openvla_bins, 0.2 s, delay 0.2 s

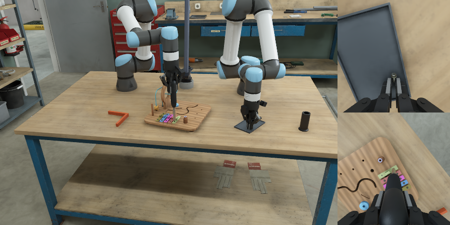R 19 -125 1503, 6 90 43, -81 29 -50, 30. L 413 64 1514, 5 88 47, 49 38 -78, 6. Camera 796, -5 -89 -46

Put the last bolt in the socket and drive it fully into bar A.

128 129 128 128 128 128 61 128 128 128 128 128 128 0
